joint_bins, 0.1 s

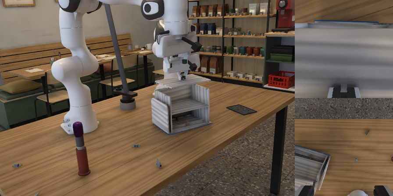R joints 7 2 5 108 0 70 13, 618 -236 1144, 0 0 -100, 0 -100 0, 80. L joints 58 -1 -16 132 -1 49 -154, 433 17 1012, -1 1 -100, -29 -96 -1, 7. Camera 1324 -1063 1343, -70 65 -30, 69 72 -6

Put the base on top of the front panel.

128 128 128 128 128 128 128 255 127 131 129 129 129 125 127 0
